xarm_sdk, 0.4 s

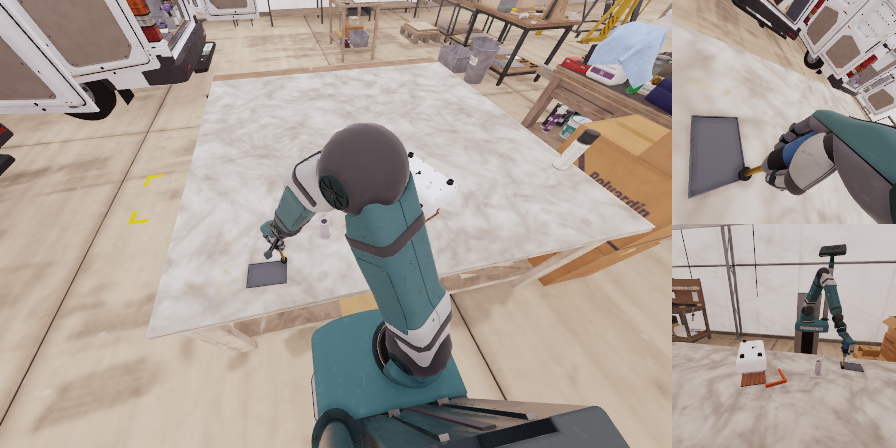R 446 293 137, -1 -6 -100, 78 63 -4, 28, tips 15 24 124, 24 66 125, 6 67 125. Base. Camera 12 160 800, 59 -10 -80, -17 -99 0
arm.set_servo_cartesian([446.1, 292.7, 136.8, -177.8, 2.3, 128.9])
arm.set_gripper_position(247)
arm.move_thumb(14.7, 23.6, 124.0)
arm.move_index(23.7, 65.9, 124.9)
arm.move_middle(6.4, 67.0, 124.6)
base.move(0.0, 0.0, 0.0)

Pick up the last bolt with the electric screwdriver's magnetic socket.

arm.set_servo_cartesian([445.1, 292.9, 138.7, -177.5, 2.5, 128.7])
arm.set_gripper_position(118)
arm.move_thumb(19.1, 51.7, 115.0)
arm.move_index(21.4, 51.3, 120.2)
arm.move_middle(6.4, 54.1, 119.1)
